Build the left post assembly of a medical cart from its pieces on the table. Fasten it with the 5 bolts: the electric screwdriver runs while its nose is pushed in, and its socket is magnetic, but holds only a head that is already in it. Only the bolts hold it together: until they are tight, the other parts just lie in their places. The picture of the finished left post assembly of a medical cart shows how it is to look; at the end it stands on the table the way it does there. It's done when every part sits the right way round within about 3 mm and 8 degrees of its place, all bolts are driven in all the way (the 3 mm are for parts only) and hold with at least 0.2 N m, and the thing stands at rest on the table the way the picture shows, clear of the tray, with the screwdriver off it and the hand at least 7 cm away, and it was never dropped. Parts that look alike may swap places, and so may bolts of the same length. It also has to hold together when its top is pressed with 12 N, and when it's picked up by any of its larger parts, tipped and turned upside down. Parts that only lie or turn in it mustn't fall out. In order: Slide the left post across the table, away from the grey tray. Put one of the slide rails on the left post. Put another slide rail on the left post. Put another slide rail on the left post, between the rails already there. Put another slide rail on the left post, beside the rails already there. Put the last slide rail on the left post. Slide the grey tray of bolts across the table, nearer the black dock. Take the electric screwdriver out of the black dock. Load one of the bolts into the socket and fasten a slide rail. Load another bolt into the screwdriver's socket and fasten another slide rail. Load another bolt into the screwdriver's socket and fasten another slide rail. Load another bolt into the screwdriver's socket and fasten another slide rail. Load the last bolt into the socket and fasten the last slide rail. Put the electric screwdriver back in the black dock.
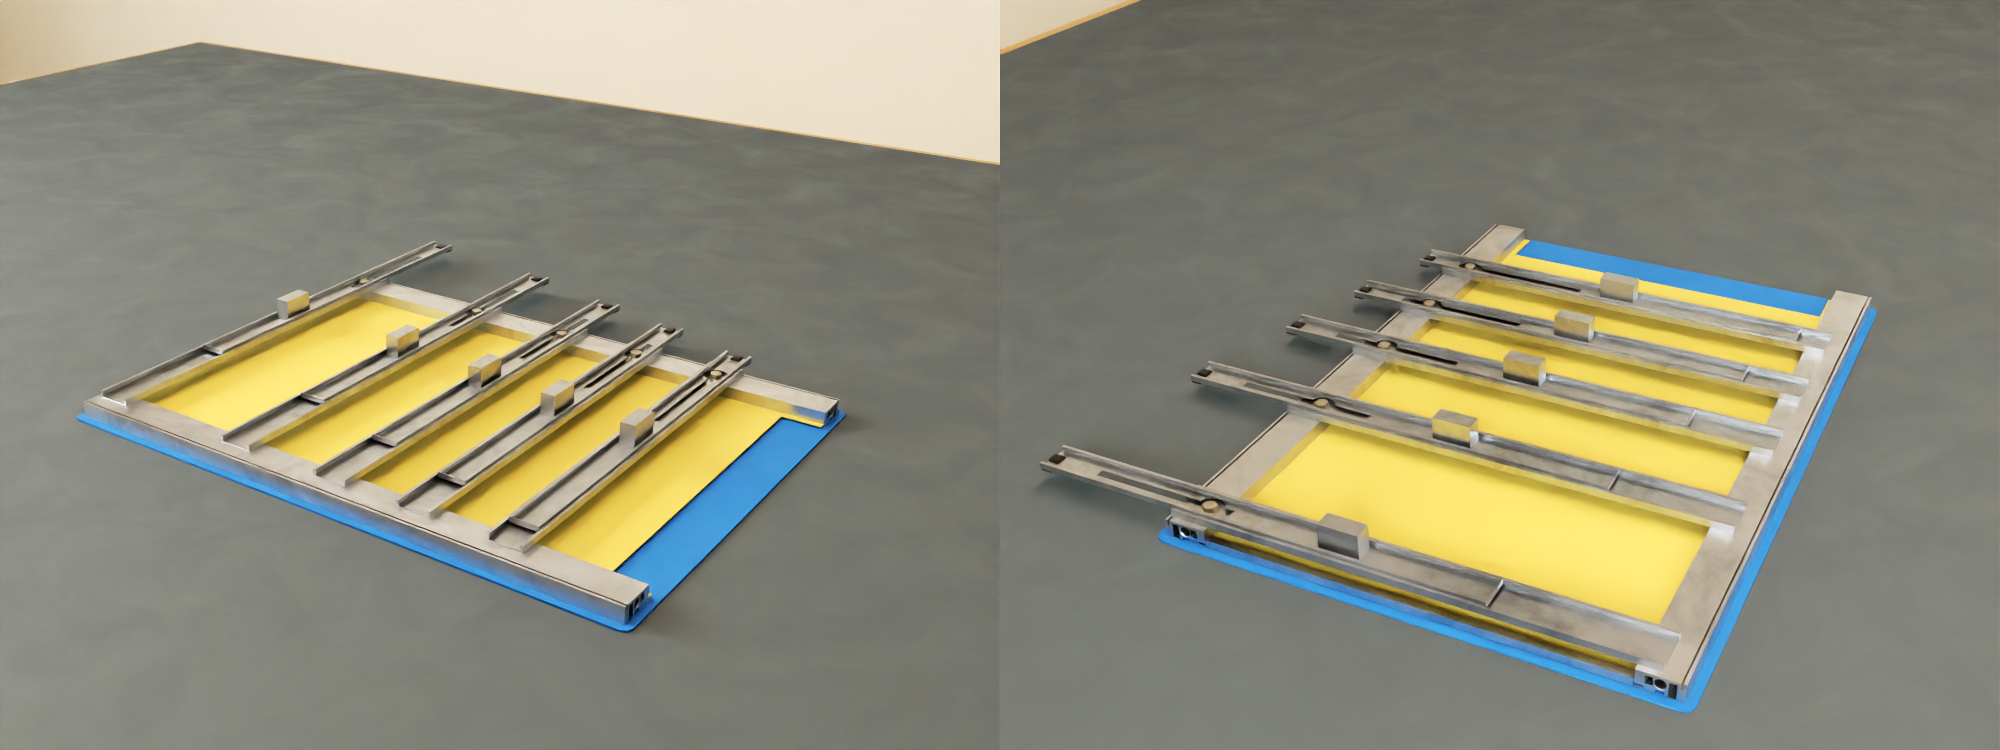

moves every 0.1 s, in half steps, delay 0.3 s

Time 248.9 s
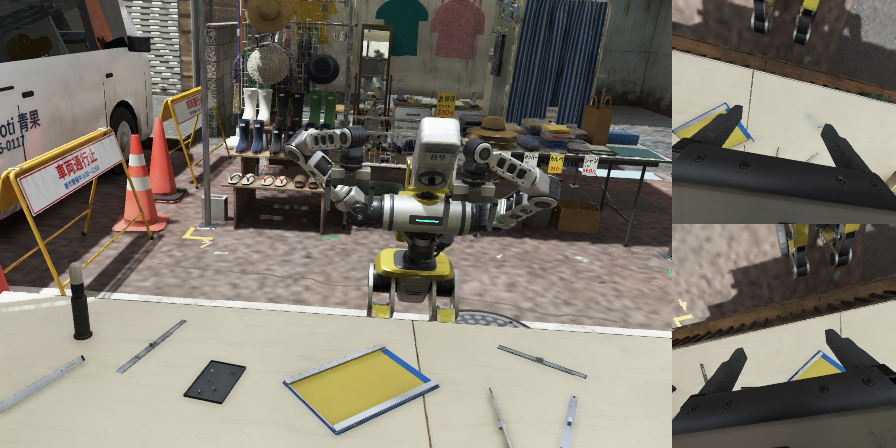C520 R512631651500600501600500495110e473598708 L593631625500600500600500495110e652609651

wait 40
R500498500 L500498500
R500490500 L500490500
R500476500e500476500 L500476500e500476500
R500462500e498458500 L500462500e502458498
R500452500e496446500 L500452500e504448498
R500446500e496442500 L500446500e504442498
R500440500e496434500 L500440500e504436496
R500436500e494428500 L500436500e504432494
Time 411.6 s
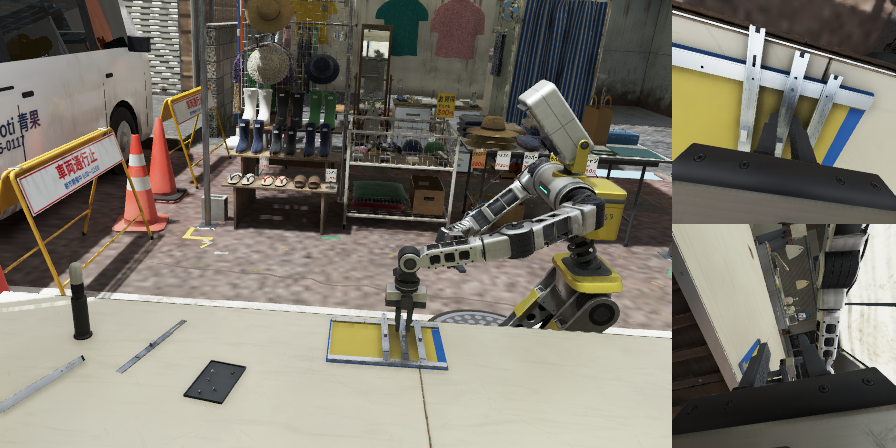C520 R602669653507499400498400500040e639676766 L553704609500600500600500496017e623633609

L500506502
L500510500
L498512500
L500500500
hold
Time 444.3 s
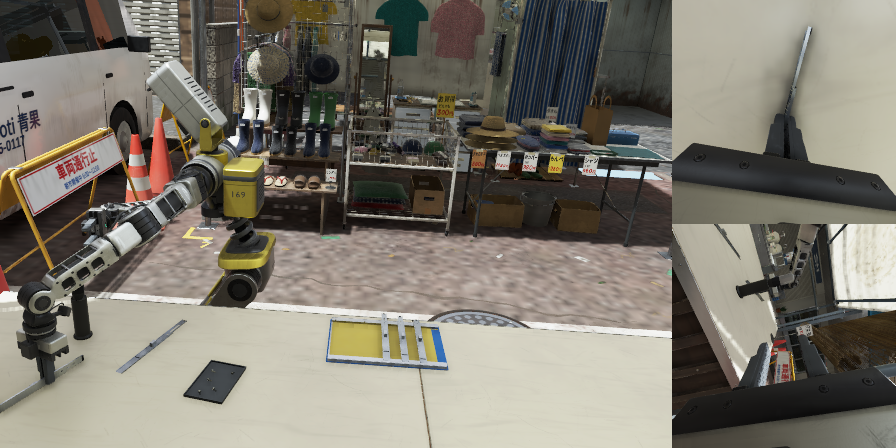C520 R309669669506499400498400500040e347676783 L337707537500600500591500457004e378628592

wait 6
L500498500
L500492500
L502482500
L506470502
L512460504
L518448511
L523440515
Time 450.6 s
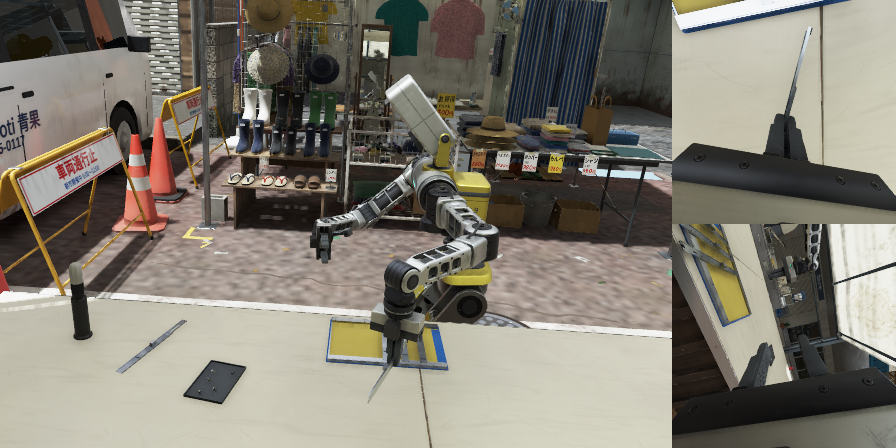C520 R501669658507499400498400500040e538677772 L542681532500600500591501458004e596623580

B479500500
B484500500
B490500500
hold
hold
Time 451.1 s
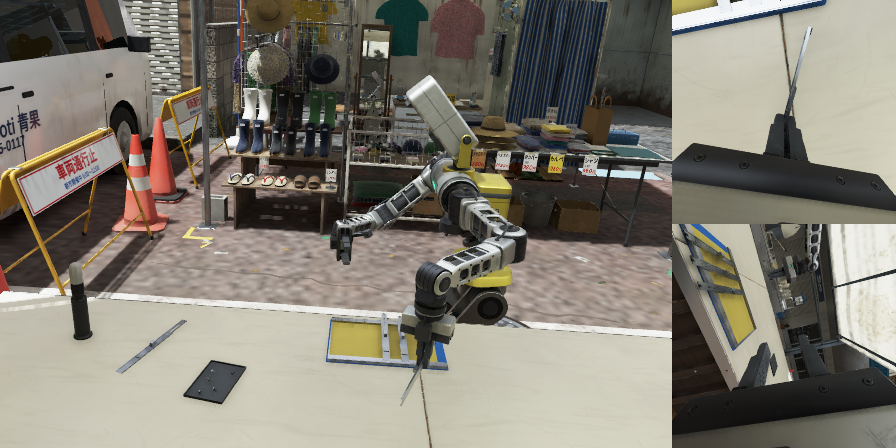C520 R514669657507499400498400500040e551677771 L556681532500600500591501458004e609623580

hold
hold
hold
hold
hold
hold
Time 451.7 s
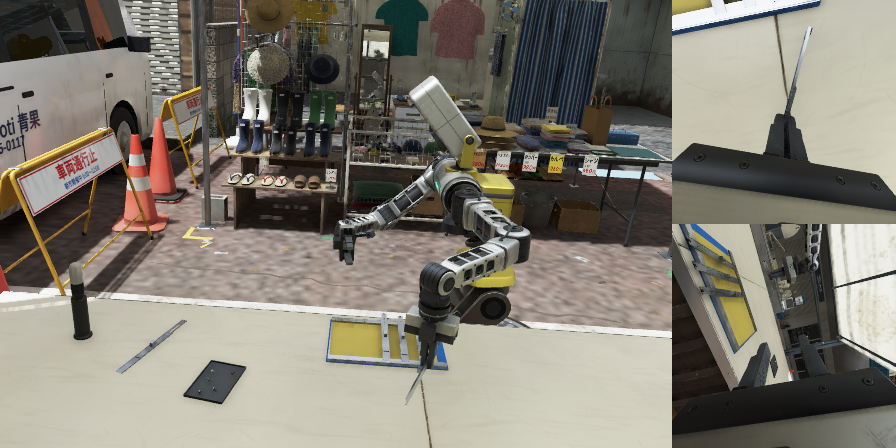C520 R515669657507499400498400500040e552676771 L557681531500600500591500458004e610623580

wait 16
R500500500500500494506 L500498500
R500500500501500476500 L500488502
R500500500504500454500 L498480508
R500500500504500430500 L493476520500496500500
R500498500505500412500 L487476534500494500500
R502500500505500404500 L478480551500492500500
R500500500505498404500 L470484567500490500500
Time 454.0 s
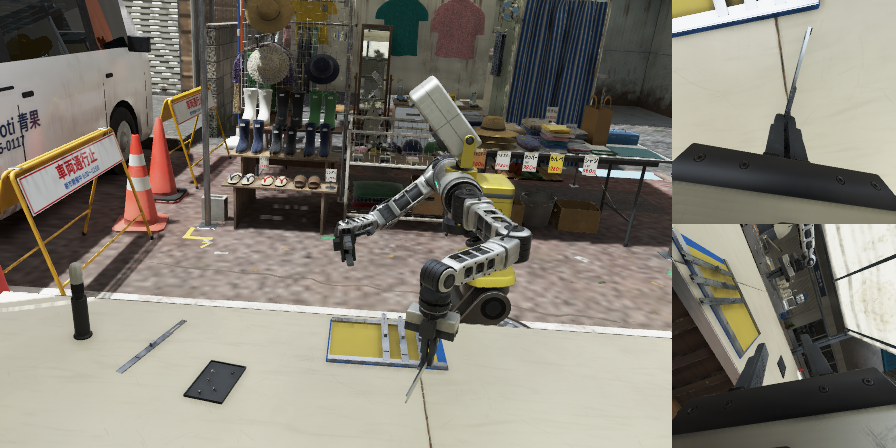C520 R515669657507500400466406498046e550675772 L556677533499600500591501459004e611623580

R500500500505498404500e480474511 L465490577502486500500
R500500500505500406500 L463494583502486500500
R502500502507500406500 L461496587500486500500
R502500502507500404500 L459498589500486500500
R500500502505500404500 L459500587502486500500e482508497
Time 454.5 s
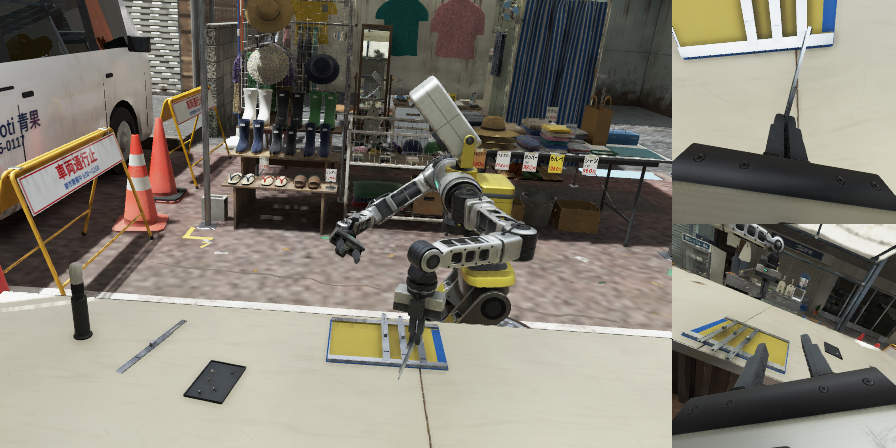C520 R515669657507499400405469494046e546669775 L548673552500600500595500469004e614622580

R498502500505500404500 L461500587502486500500
R498502500505500406500 L465498587502484500500
R498498500505500406500 L465498587500484500500
R498500500505498404500e488468500 L463498583500486500500
R498498500505498404500 L461498581500486500500e456502496
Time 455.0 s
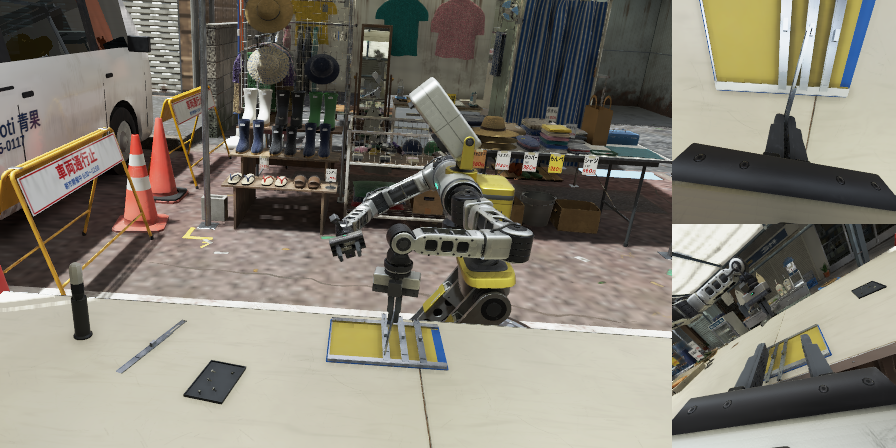C520 R515669657507499400412548494046e542663777 L538673573500600500598500481004e609623579

R500498500505500406500 L463498585502484500500
R502502500507500406500 L465500587502486500500
R500500500507500406500 L465500585500486500500
R498500500505500406500 L465500581500486500500
R500500500505498404500 L465500573500488502500e442500508
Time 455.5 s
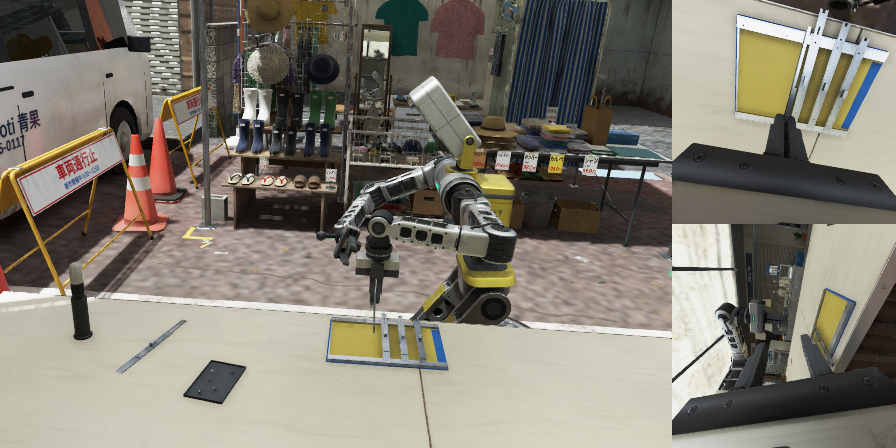C520 R515669657506499400483599498046e538656778 L528673596500600501600500495004e596624579

R500502500505498404500 L472500561500490502500
R500500500505500406500 L480500543502492500500
R502502500507500406500 L487500526
R502498500507498406500
R502498500505498410500
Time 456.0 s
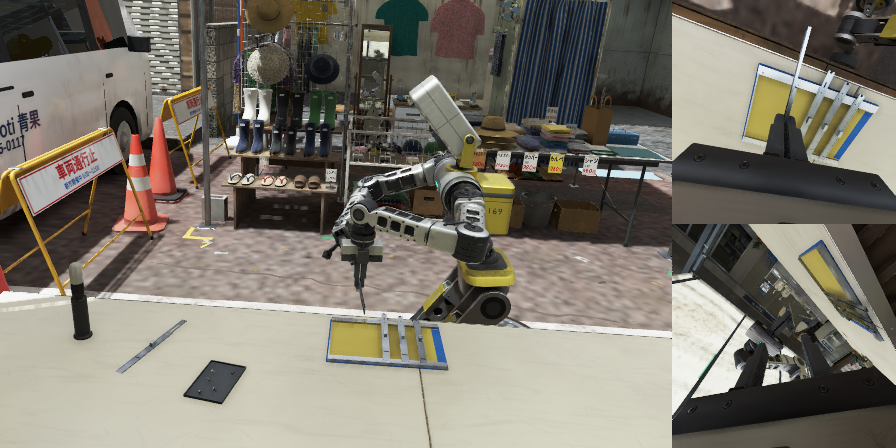C520 R515670658506499400567574504046e536649777 L520673616500600500600500506004e582624581

R500500498505500428500
R498500500504500452500 L500500500
R498500506501500478500
R500502510500500494500
R502502510
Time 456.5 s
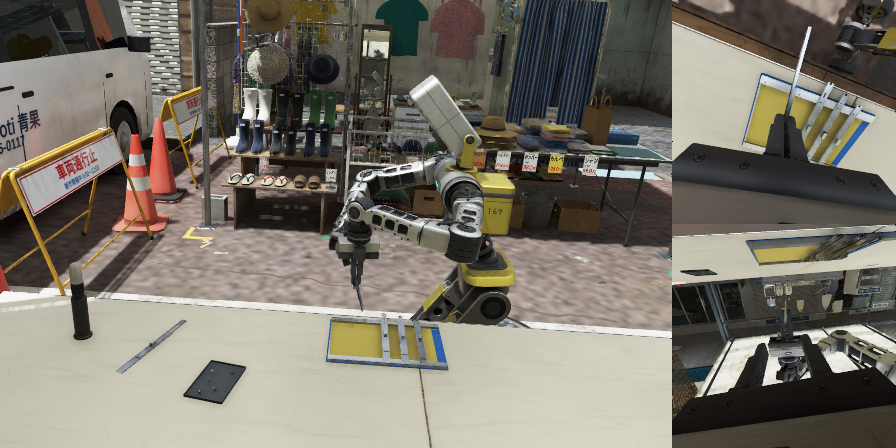C520 R515669657506500400600505506046e533643776 L519673618500600501600500508004e580625581

R502502510500498500500
R500502510
hold
R502500494
R503500480
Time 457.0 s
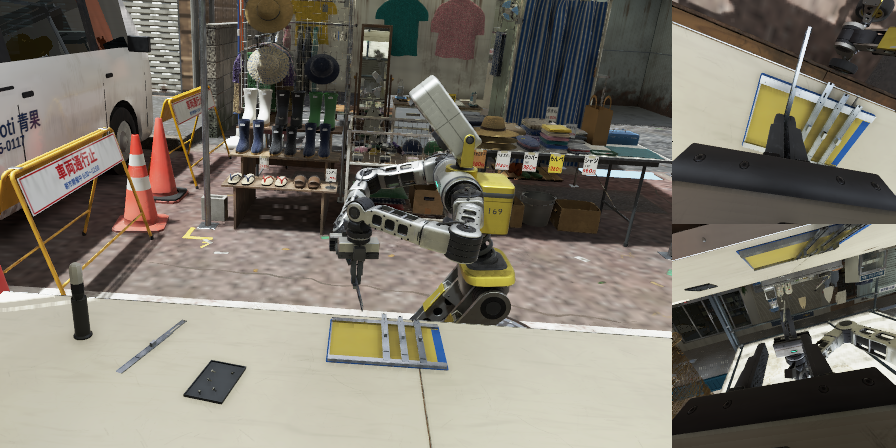C520 R515670660507500400600499507046e534643778 L519673618500600501600500507004e580625581

R499500466e493496468
R500500454
R502498440
R506496434
R506498440
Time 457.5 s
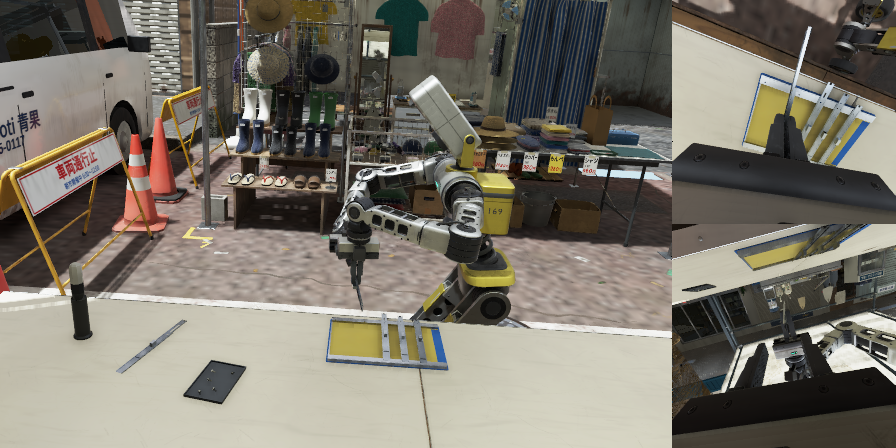C520 R515670655507499400600499507046e533643771 L519673618500600501600500507004e580625581

R504500454
R503500468
R503500482
R500502492
hold
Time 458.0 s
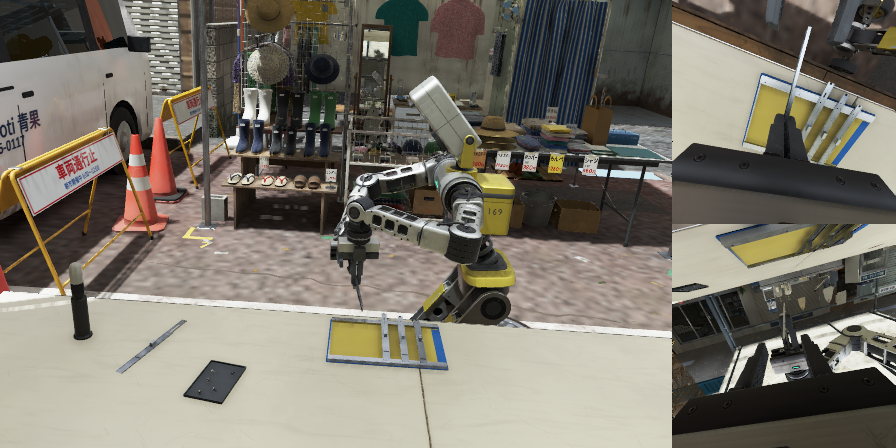C520 R516669639507499400600499507046e533645758 L519673618500600501600500507004e580625581

R500500500
R500500500502500500460
R500500500502500500460
R500500500500500500460
R500500500500500500486
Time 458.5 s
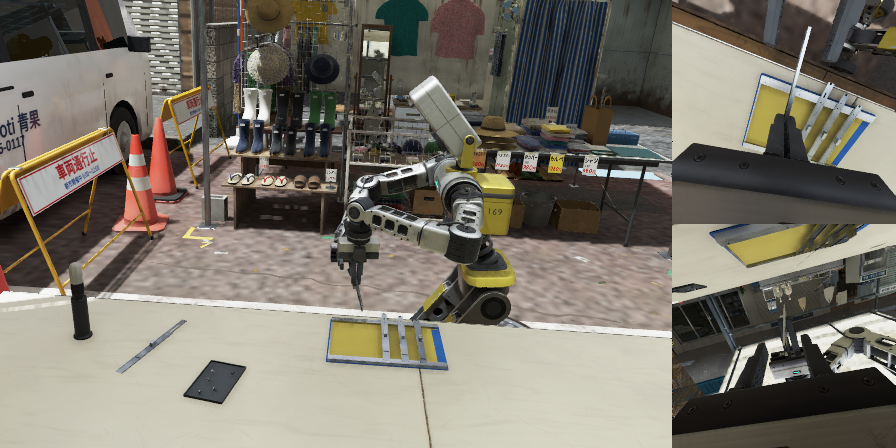C520 R516670638507500400600499507046e533645757 L519673618500600501600500507004e580625581

hold
hold
hold
hold
hold
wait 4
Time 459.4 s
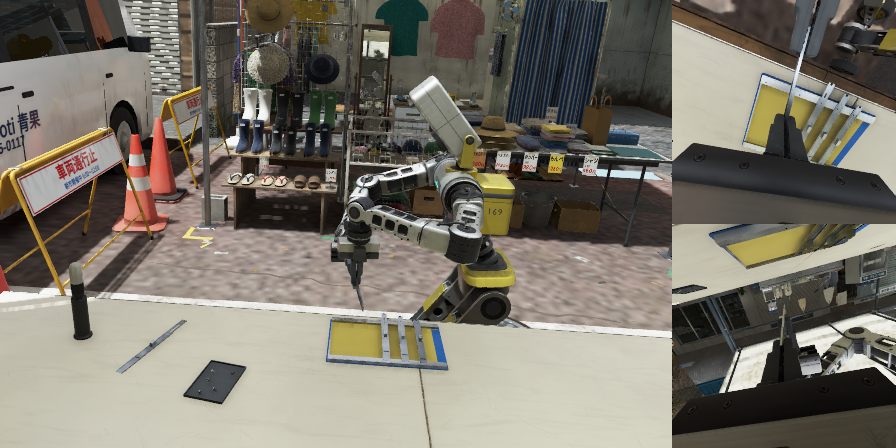C520 R516670638507500400600499507003e533644757 L518673618500600501600500508004e581625581

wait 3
L502500500500502500540
L502500500500502500540
L500500500500500498531
L500500500
R502498500498500502500
R502498500497500516500 L500498498
R500500500497500534500
R500502500496500556500 L498498496
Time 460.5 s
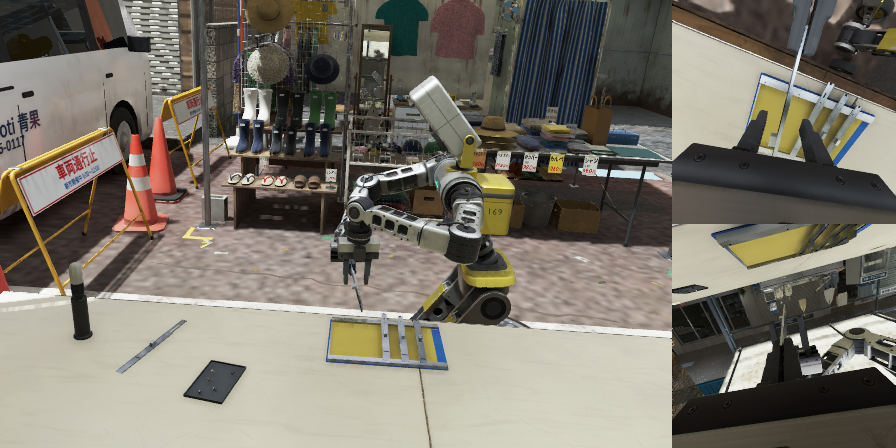C520 R516670638507501400600499507003e533644757 L519673618500600501600500508046e580625581

R500502500495500572500
R500500500493500580500 L500498496502500502500
R500500500493500582500 L500498496
R500500502493500584500
R500500502493500584500 L500498498
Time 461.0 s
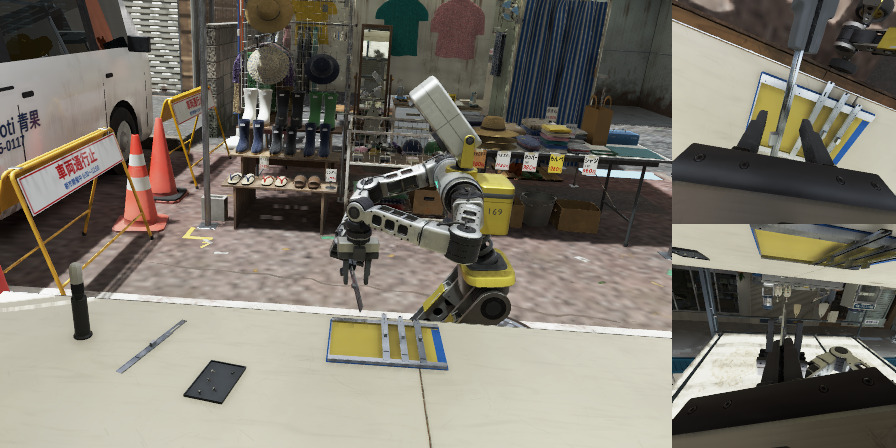C520 R516670638507500400589545507003e534649758 L518673617500600501600500508046e581625581

R500500500495500582500 L500498498502500498500
R500500500495500580500 L500500496
R500498500494500566500
R500500500494500548500 L500500496
R500500500497500526500
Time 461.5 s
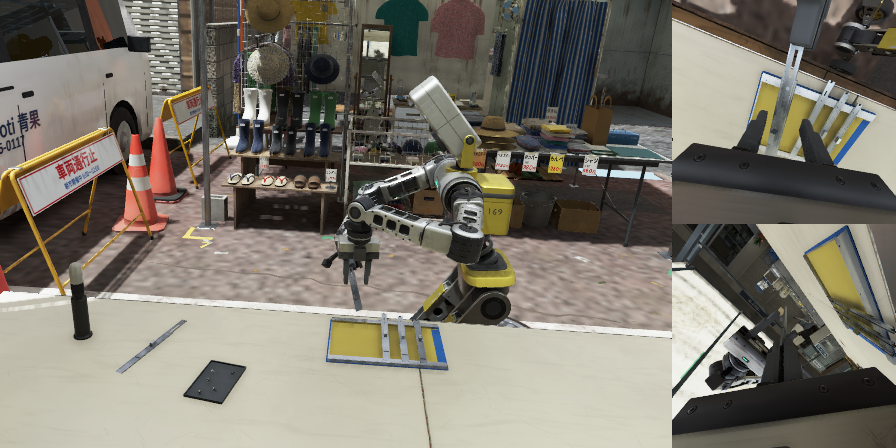C520 R516670638507501400531595503003e536654759 L518672616500600503600500508046e582625581

R500500500500500508500
hold
R500500500
L500500500500500502460
L500500500500500502460
